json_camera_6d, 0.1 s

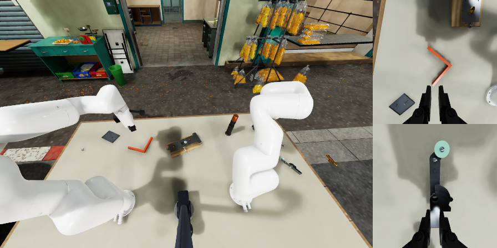R 543 17 976, -3 63 78, 16 77 -62, 14. L -337 19 773, 8 65 76, 40 67 -62, 13. Camera 805, 0 -65 -76
{"right": {"position": [0.543, 0.017, 0.976], "rotation": [0.987, -0.110, 0.121, 0.161, 0.771, -0.616], "gripper": 0.014}, "left": {"position": [-0.337, 0.019, 0.773], "rotation": [0.912, -0.355, 0.204, 0.401, 0.673, -0.621], "gripper": 0.013}}

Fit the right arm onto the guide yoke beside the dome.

{"right": {"position": [0.534, 0.020, 0.941], "rotation": [0.961, -0.122, 0.249, 0.252, 0.757, -0.603], "gripper": 0.008}, "left": {"position": [-0.301, 0.007, 0.771], "rotation": [0.839, -0.522, 0.156, 0.481, 0.577, -0.660], "gripper": 0.018}}
